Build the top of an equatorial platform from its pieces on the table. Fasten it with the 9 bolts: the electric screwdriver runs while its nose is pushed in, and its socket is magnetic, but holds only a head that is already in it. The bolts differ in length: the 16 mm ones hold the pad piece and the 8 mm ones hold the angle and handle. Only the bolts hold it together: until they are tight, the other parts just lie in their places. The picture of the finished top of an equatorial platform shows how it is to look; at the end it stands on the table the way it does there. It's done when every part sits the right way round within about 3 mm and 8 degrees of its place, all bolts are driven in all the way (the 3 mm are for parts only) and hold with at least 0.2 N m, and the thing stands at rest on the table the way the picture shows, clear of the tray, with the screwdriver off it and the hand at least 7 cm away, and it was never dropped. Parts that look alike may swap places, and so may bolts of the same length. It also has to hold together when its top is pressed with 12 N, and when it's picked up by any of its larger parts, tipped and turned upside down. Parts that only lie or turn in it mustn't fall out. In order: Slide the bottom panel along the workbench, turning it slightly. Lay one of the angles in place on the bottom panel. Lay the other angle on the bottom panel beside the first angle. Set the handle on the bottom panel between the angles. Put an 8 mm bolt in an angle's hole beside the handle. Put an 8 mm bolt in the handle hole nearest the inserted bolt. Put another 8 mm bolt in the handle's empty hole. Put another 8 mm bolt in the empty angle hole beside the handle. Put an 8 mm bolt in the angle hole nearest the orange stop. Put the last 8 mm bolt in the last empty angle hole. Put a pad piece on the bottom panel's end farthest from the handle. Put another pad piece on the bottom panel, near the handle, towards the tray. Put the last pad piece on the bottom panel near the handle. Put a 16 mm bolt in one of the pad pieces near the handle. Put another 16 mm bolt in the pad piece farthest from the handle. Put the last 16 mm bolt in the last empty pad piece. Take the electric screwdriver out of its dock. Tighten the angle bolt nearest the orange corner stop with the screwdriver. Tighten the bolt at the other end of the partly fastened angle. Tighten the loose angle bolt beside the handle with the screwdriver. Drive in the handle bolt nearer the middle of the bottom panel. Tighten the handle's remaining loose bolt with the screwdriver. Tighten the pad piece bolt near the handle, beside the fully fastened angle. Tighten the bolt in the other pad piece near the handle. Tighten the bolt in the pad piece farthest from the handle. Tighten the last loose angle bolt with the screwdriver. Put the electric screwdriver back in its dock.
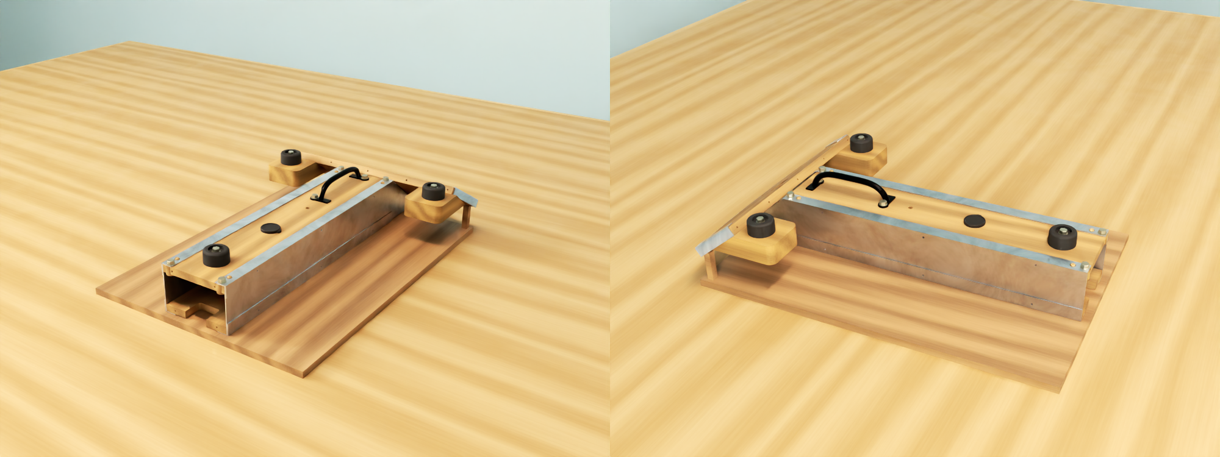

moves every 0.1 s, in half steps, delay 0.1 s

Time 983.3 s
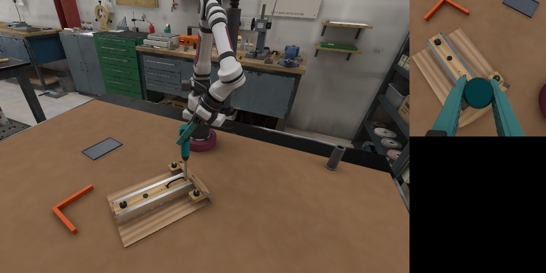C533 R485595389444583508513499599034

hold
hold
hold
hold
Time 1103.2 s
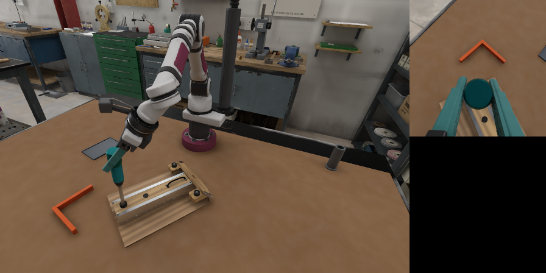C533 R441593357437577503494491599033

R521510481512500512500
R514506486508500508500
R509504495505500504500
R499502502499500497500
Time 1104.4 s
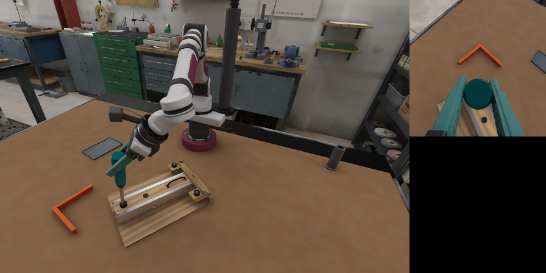C533 R445593353430571509496483598034

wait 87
R500498500
R500494500
R502488501498500499500
R501478509494498498500
R496472514490496498500
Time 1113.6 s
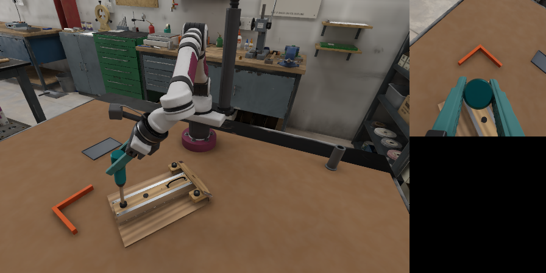C533 R445591353430571508495484599034

R492476510484496496500
R490482502481494494500
R488492497478492495500
R488502497478492495500
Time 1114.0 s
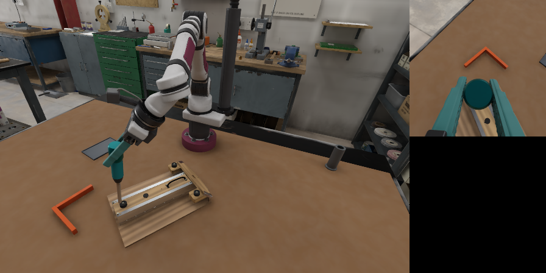C533 R443587355433574496491496600034

R491514505483494495500
R495522511489496495500
R499520508494498498500
R499514502
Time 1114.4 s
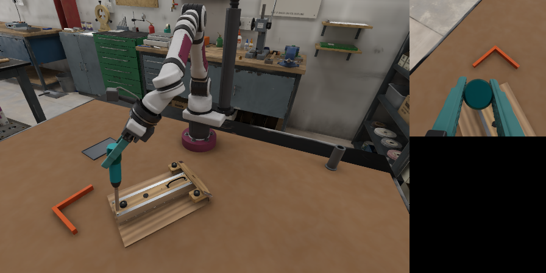C533 R442591355435575485487508599034

R500506500
hold
hold
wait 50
R500502500
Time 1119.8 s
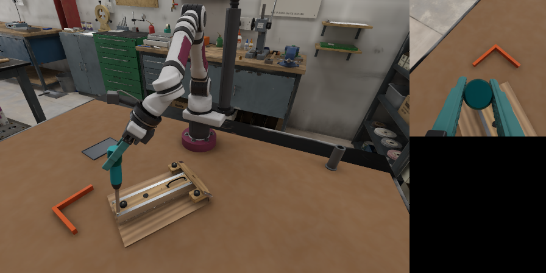C533 R441592355435575485487508599034

R498504499
R498506499
R498506499
R500506500
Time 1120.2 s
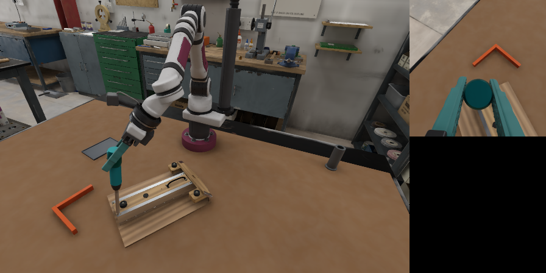C533 R441593355435575485487508599034

R500506500
R501504498
R499504497
R501504498498500499500
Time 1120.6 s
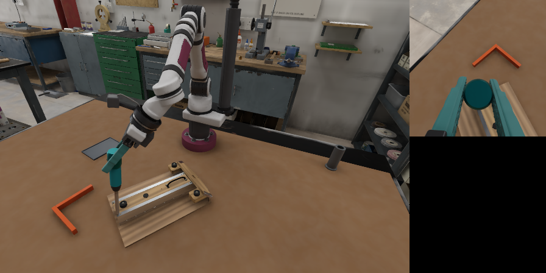C533 R441594355435574485487508599034

R500504500
hold
hold
hold
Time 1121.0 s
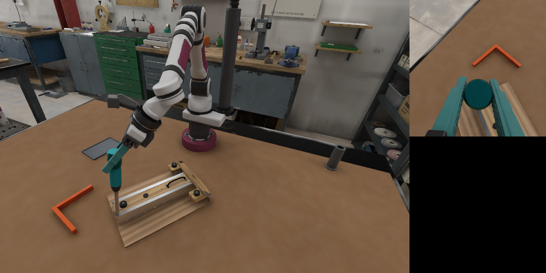C533 R441594355435574485487508599034

hold
R501500498
R503498499
R504498502
R502498501
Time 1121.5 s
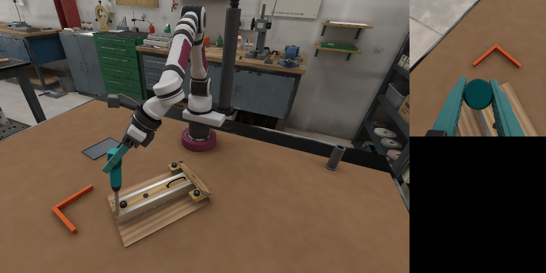C533 R441594355435574485487508599034

hold
R501502498
R503504499
R503504499
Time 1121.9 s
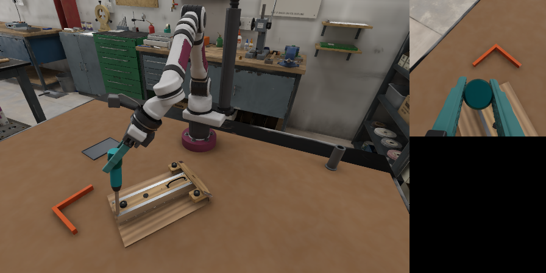C533 R441594355434574485487508599034

R500504500499500497500
R500504500
hold
hold
hold
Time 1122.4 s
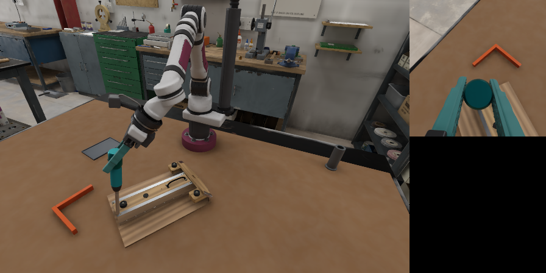C533 R441594355434574485487509599034

hold
R501504498
R501506498
R501508498
R501510498
hold
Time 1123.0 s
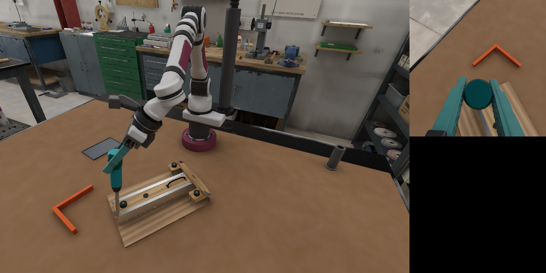C533 R441595355434574485487508599034

hold
hold
hold
R500502500
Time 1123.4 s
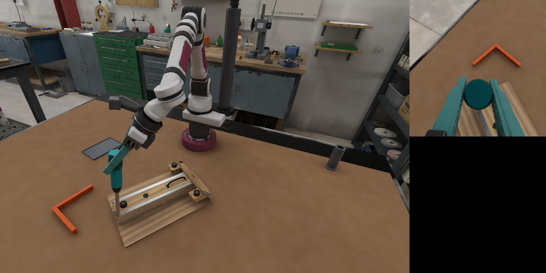C533 R441595355434574485487508599033

R500498500
hold
R499500497
hold
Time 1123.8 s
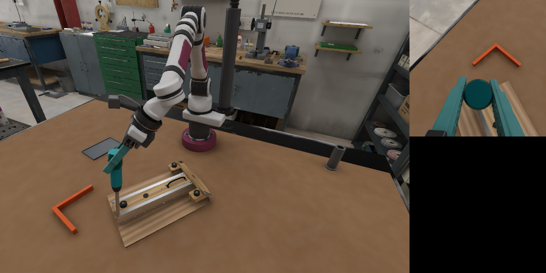C533 R441595355435574485487508599034

hold
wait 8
R500498500
R498496499499500497500
R493494495502500494500
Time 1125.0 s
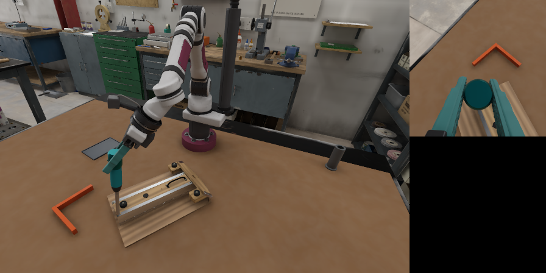C533 R441595355435575485487508599034

R488496486506500490500
R484498482509500489500
R482498481512498488500
R483498484509498489500
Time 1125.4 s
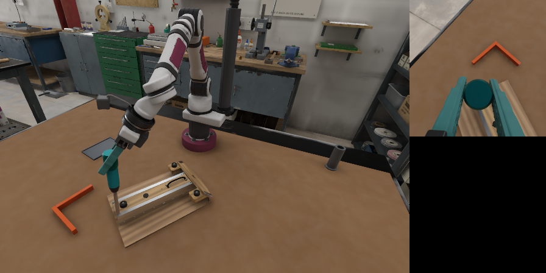C533 R439594353439579490488504599034

R485498489505500493500
R492500494503500497500
R497498497
R498500499
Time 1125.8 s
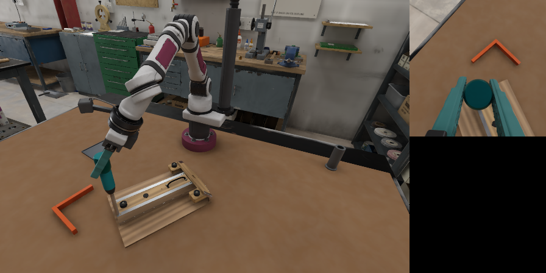C533 R436594351444583493488500599034

R498502499
hold
hold
hold
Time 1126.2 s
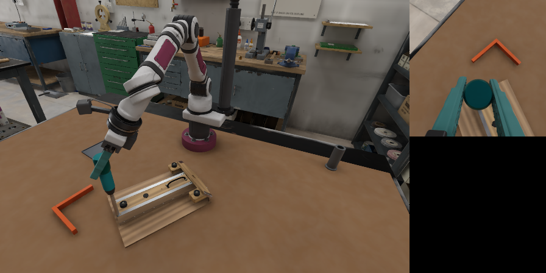C533 R436595351445583494488499599034

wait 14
R500502500
R500506500
R502510501
hold
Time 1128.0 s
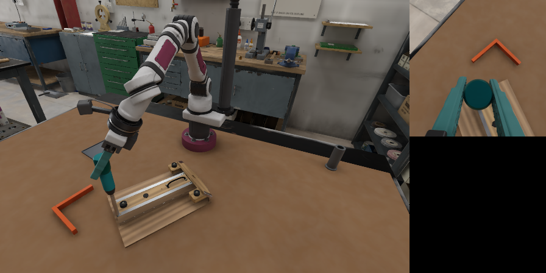C533 R436595351445583494488499599034

hold
hold
hold
hold
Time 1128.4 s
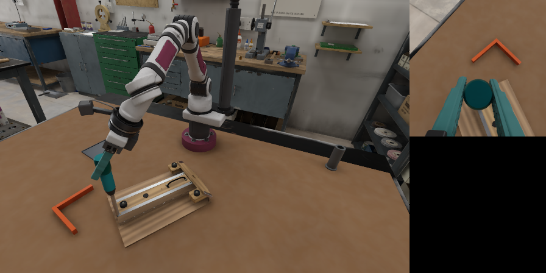C533 R436595351444583494488499599034

hold
hold
hold
R500506500
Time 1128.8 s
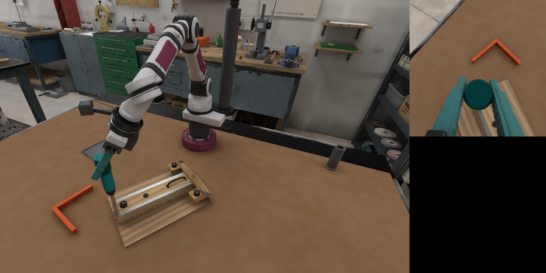C533 R436595351444583494487499599034

R500508500
hold
hold
hold
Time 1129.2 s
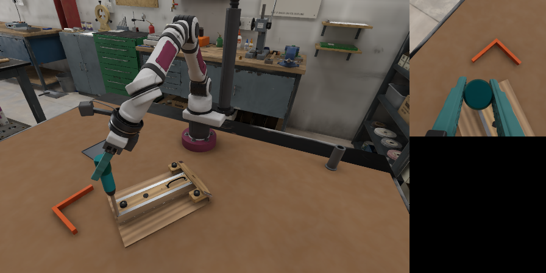C533 R436595351444583494487499599034

hold
hold
hold
hold
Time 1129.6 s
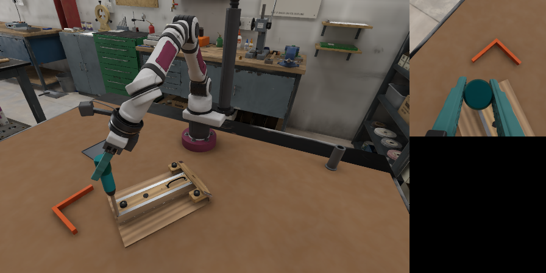C533 R436596351444583494487499599034

hold
hold
R500506500
hold
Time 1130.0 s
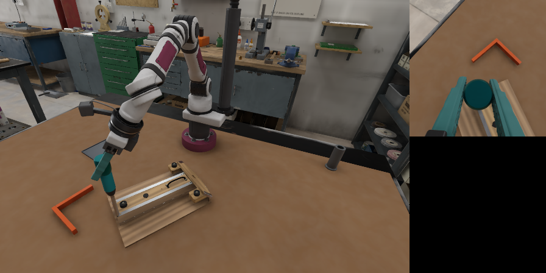C533 R436596351444583494487499599034

hold
hold
hold
hold
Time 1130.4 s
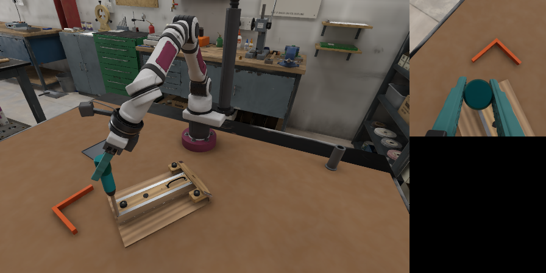C533 R436596351444583494487499599034

hold
hold
hold
R502506501
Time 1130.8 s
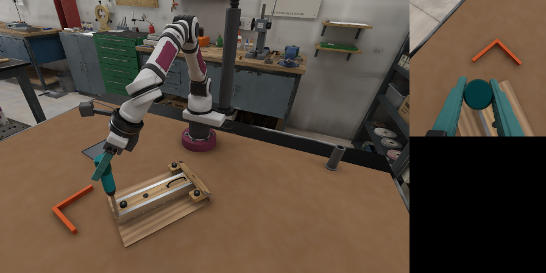C533 R436596351444583493487499599034

hold
hold
R500504500
R500500500
R500498500
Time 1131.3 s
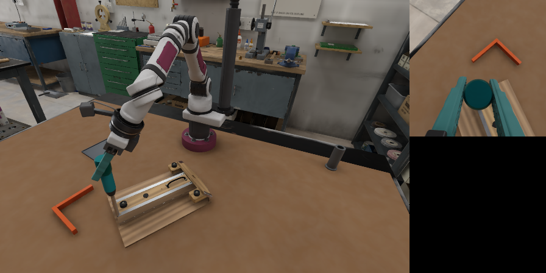C533 R437596351444582494487499599034

hold
hold
hold
hold
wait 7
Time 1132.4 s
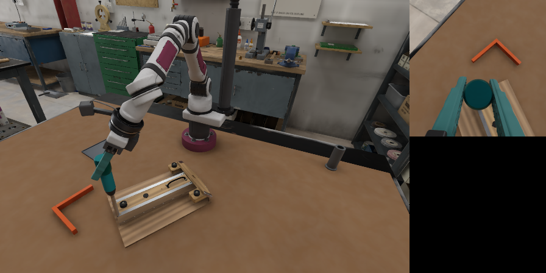C533 R437595351444583494487499599034

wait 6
R501502498500500500500
R505502498503500503500
R512504492505500509500
R520502484509500515500
R526502479512500518500
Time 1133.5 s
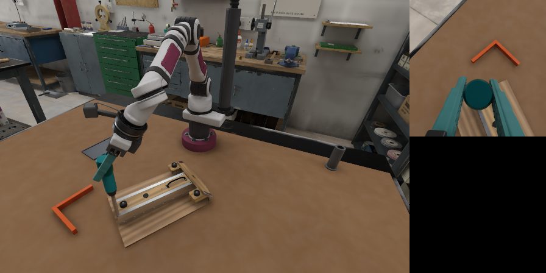C533 R438595349440580496488496599034

R531504478513500521500
R533506479513500521500
R528508479512500518500
R521508485510500513500
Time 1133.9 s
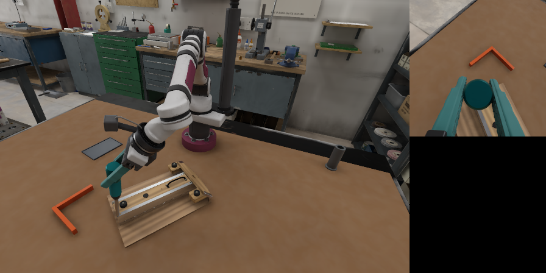C533 R445595345429570504490484598034

R513506490506498507500
R503504499502498501500
R493500506497500492500
R488498508493500491500
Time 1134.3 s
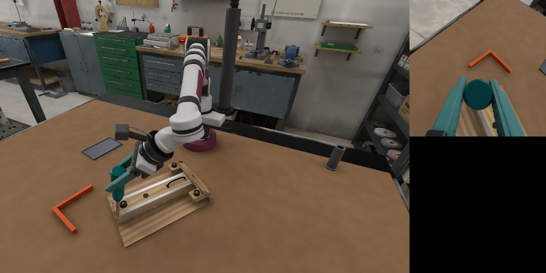C533 R446596344425566506490480598034

R491496507
R497494503498500495500
R498494499
R500494500
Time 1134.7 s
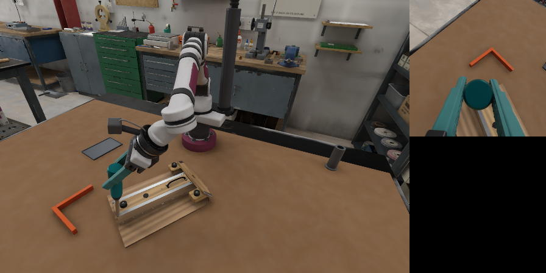C533 R445595345429570503489484598034

hold
hold
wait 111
R500494500
R501488498
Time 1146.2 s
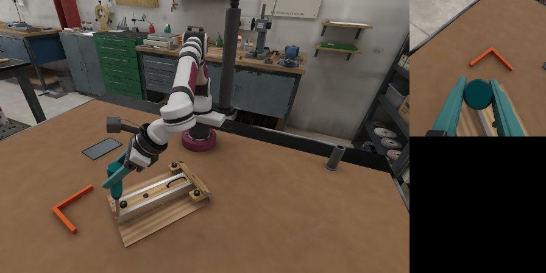C533 R445595345429570504489484598034

R501478498
R499466502500502500500
R500450506498504499500
R500436511496506500500
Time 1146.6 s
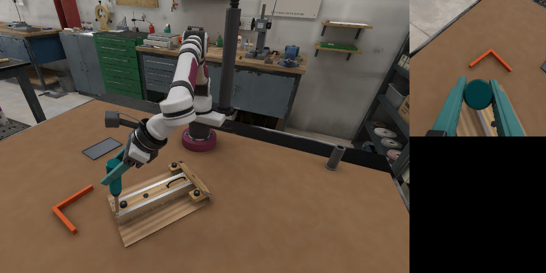C533 R445590345429571504489484598034

R519434517492510499500
R553440524486516496500
R579452535481524494500
R590470544478532491500
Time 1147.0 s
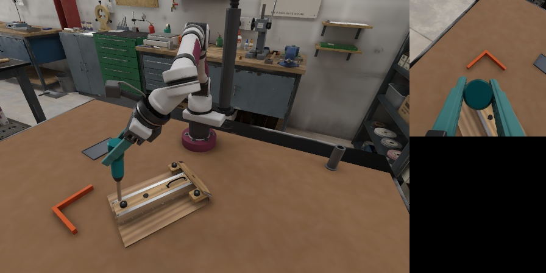C533 R450578348431572504496490599034

R592482549477538488500
R588494548477540488500
R590500544477540488500
R594504544479542487500
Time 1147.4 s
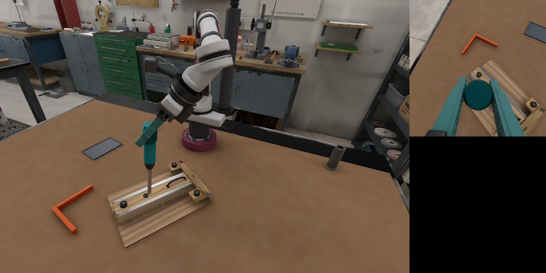C533 R468574357437578507520507598034

R599506544480542485500
R599510544480542485500
R599512544483542484500
R600512546485544485500
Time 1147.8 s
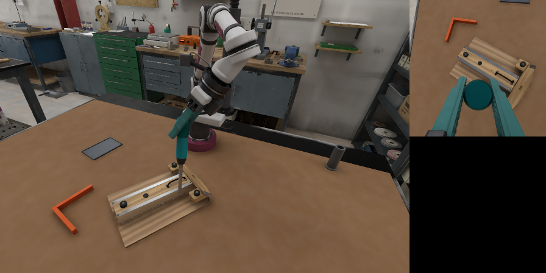C533 R488575366447584511548518586034

R602510547487544484500
R605508549487544484500
R610504548490544483500
R615506546493544482500
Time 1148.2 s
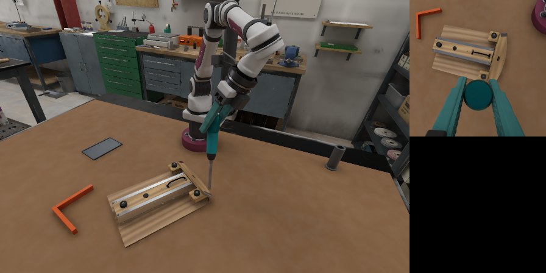C533 R509577375460590516573520565034

R619504543493544482500
R619506543494544482500
R613506545496542483500
R611506546499542482500
